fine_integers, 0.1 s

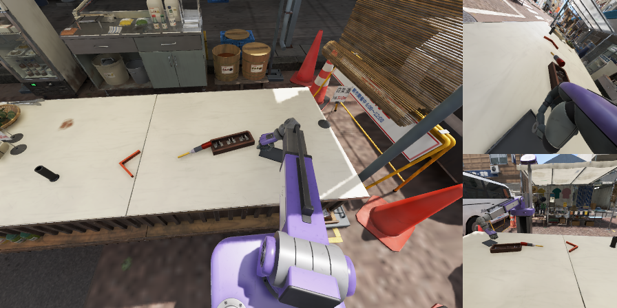R 653 -84 799, 0 1 -100, 16 99 1, 0, tips 18 42 103, 20 53 102, 7 32 74, -8 29 67, -17 31 60. Base. Head -5 54. Camera 29 164 1653, 58 -5 -81, -9 -100 0
65280,-8446,79942,2468,31310,131,0,1799,4231,10296,1970,5347,10241,683,3236,7429,-801,2937,6708,-1711,3059,5965,0,0,0,-877,9425

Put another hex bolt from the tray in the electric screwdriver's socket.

65542,-3007,81357,4092,31054,259,42,1828,4449,10180,2037,5102,10079,680,3247,7455,-861,2950,6542,-1629,3075,6087,1,-8,-1,-882,9417
